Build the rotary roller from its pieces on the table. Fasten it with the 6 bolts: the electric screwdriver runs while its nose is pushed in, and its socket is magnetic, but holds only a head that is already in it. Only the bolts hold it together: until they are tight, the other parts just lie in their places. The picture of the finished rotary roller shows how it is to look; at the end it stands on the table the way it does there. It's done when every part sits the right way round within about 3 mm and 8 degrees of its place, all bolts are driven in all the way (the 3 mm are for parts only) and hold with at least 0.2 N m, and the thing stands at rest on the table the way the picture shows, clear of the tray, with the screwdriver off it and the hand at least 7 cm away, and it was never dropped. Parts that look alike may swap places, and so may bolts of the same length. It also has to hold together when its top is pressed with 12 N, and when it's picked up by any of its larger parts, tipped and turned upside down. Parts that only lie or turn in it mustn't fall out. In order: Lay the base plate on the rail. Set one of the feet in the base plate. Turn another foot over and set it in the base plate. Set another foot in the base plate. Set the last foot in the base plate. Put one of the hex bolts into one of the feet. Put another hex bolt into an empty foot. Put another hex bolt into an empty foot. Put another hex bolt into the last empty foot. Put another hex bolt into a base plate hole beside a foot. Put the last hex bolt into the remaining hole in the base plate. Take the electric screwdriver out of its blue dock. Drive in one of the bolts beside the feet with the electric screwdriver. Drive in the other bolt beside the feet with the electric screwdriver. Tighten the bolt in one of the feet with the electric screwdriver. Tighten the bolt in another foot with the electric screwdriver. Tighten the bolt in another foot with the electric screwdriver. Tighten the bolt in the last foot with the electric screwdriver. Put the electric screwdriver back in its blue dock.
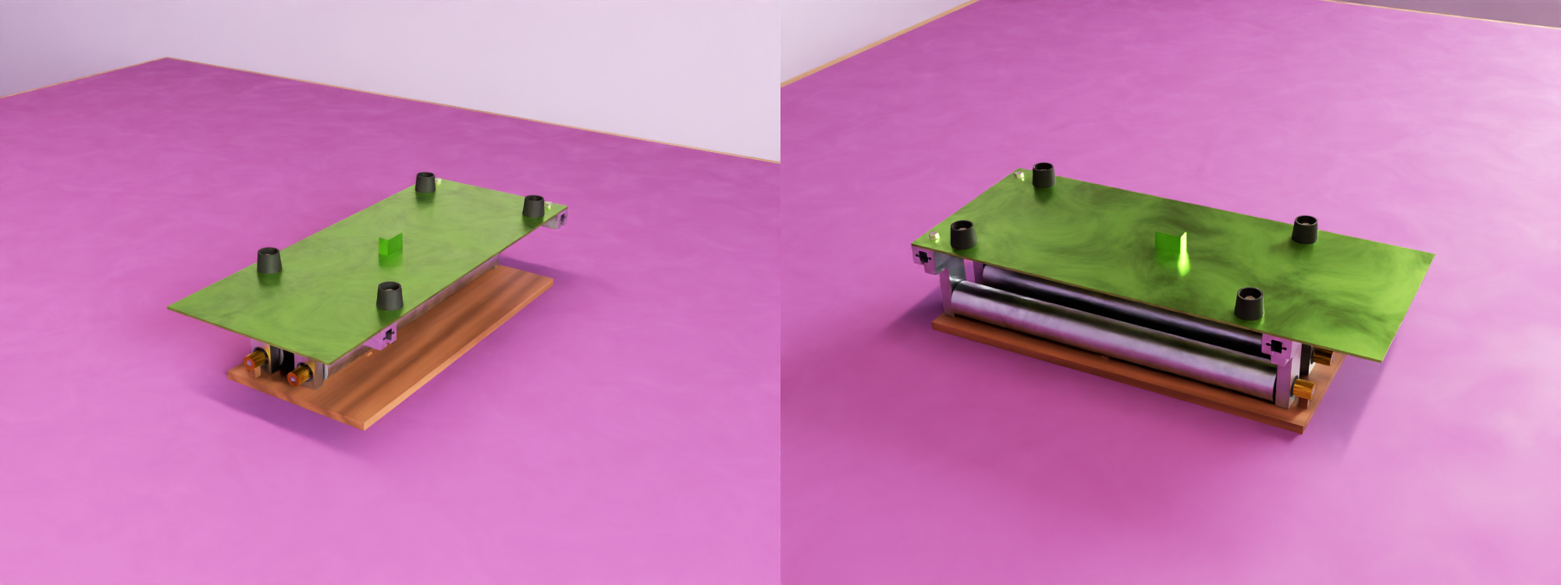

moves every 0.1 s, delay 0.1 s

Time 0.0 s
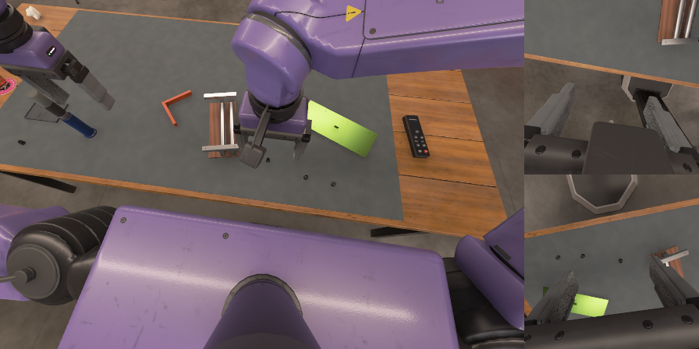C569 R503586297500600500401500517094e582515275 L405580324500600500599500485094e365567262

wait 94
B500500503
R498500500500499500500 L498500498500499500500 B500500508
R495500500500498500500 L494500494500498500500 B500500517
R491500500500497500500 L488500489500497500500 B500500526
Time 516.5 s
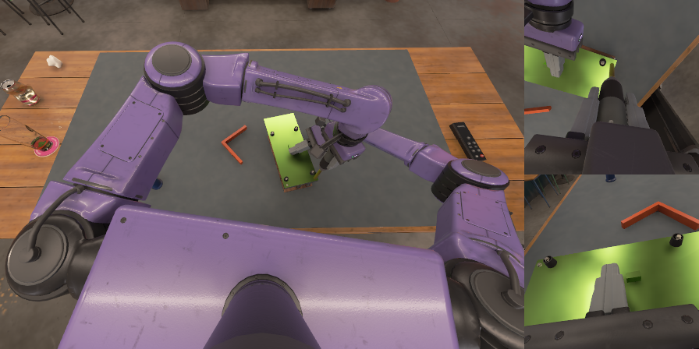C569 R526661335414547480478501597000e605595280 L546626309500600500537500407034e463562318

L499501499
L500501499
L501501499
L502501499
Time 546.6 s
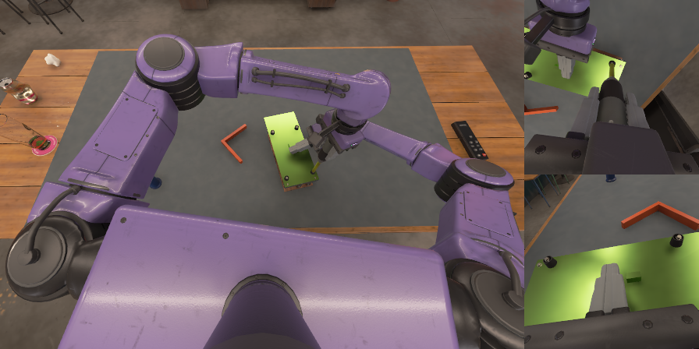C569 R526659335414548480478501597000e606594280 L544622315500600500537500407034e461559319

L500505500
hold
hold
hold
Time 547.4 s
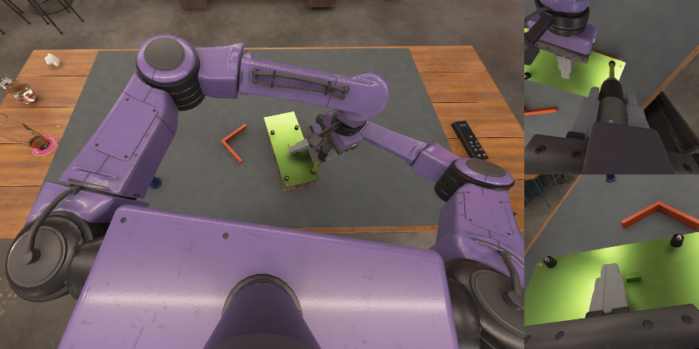C569 R526659335414548480478501597000e606594280 L544623315500600501537501407034e462560319

hold
hold
L500504500
hold
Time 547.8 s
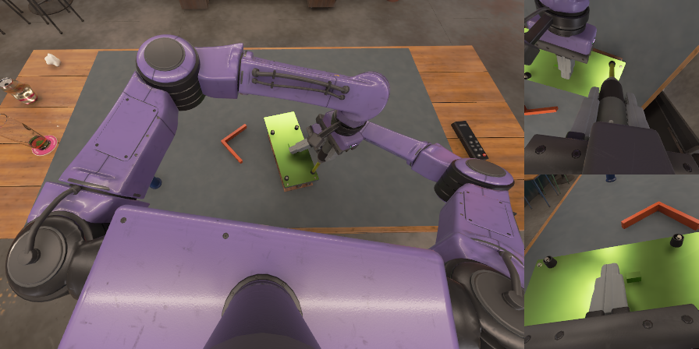C569 R526659335414548480478501597000e606594280 L544623315500600501537501407034e462560319

L500505501
hold
hold
hold
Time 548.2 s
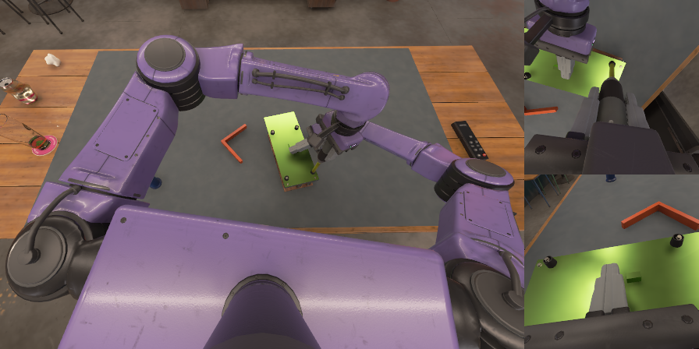C569 R526659335414548480478501597000e606594280 L544623315500600500537500407034e462560319

hold
hold
hold
hold
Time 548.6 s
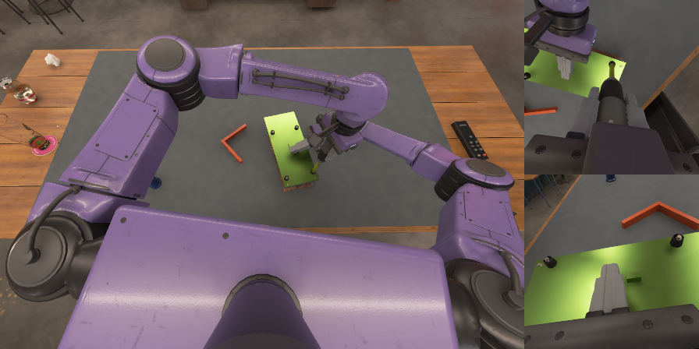C569 R526659335414548480478501597000e606594280 L544623315500600500537500407034e462560319

hold
L500504500
hold
hold
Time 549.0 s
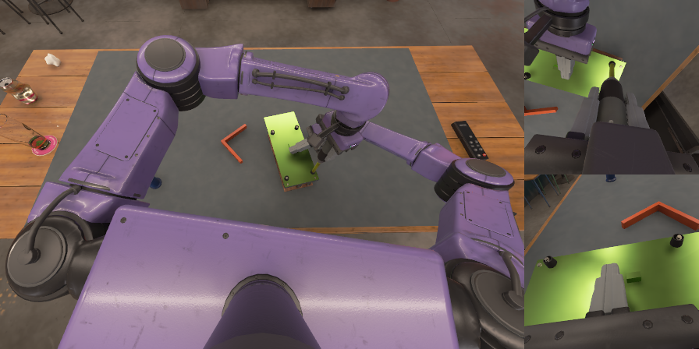C569 R526659335414548480478501597000e606594280 L544623315500600500537500407034e462560319

hold
hold
L500504500
hold
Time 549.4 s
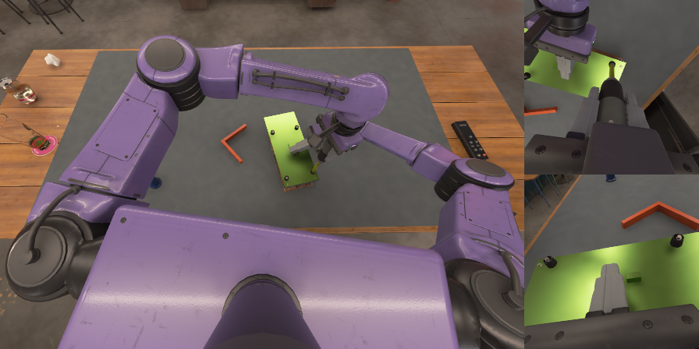C569 R526659335414548480478501597000e606594280 L544623315500600501537501407034e462560319

L500505500
hold
hold
hold
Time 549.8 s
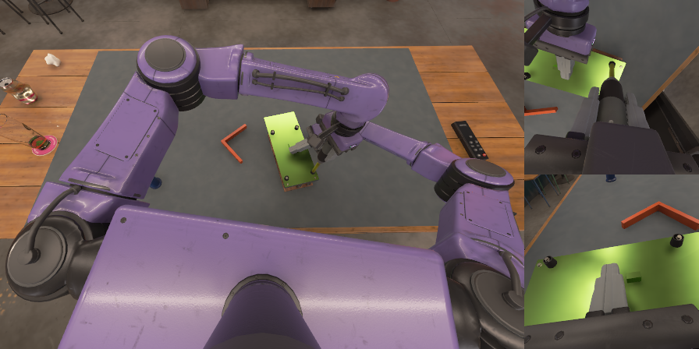C569 R526659335414548480478501597000e606594280 L544623315500600501537501407034e462560319

L500504501
hold
L499504501
hold
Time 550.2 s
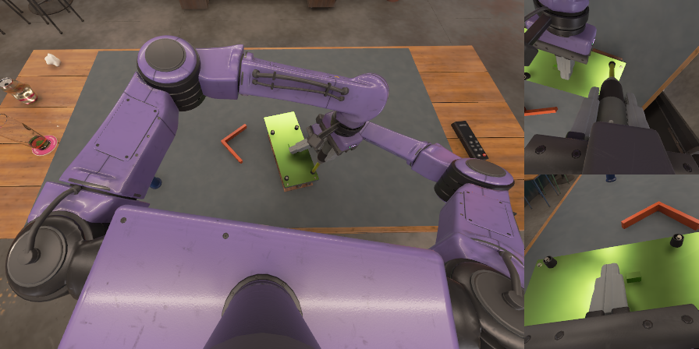C569 R526659335414548480478501597000e606594280 L544624315500600500537501407034e462560319

hold
hold
hold
L500504501
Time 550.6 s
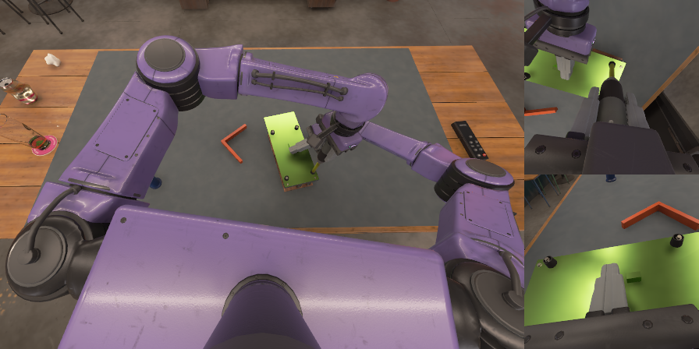C569 R526659335414548480478501597000e606594280 L544624315500600500537500407034e461560319

hold
hold
L500503501500501500500
hold
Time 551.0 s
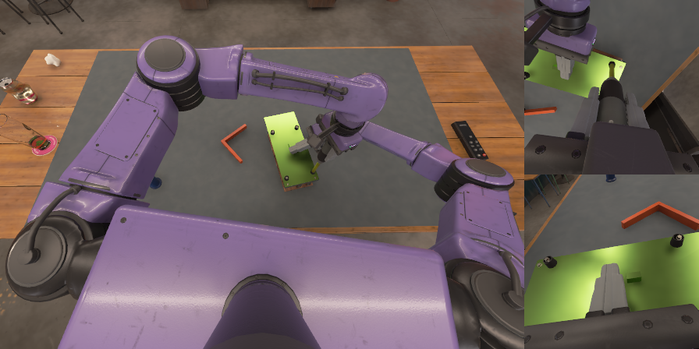C569 R526659335414548480478501597000e606594280 L544624315500600500538500408034e461560319

hold
hold
hold
hold
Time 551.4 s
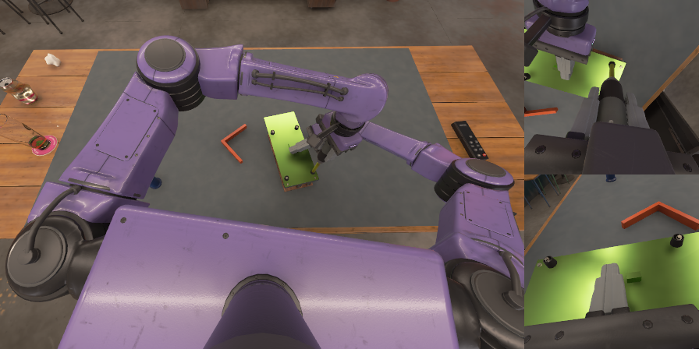C569 R526659335414548480478501597000e606594280 L544624315500600500537501407034e461560319

hold
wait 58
L500502501
L500500501
L500498501
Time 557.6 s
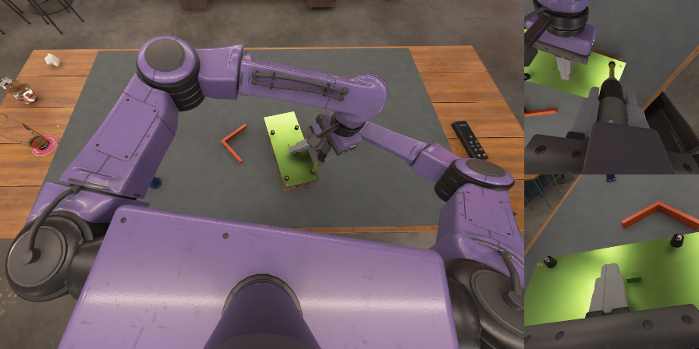C569 R526659335414548480478501597000e606594280 L544624315500600500537500407034e461560319

L500497501
L500497501
L500495501
L500493500e500500500
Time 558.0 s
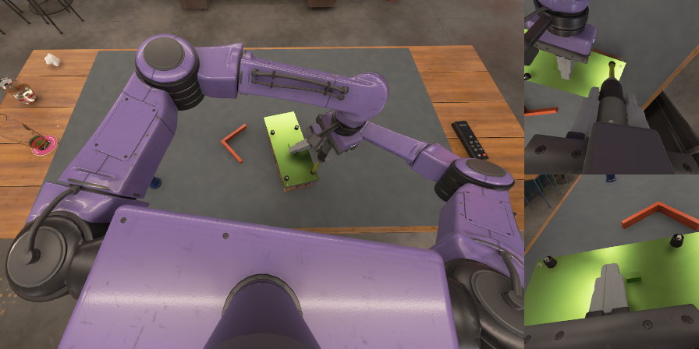C569 R525659335414547480477501597000e606594280 L544623314500600500537500407034e461559319

L499487500
L498482500
L491475499
L482469496
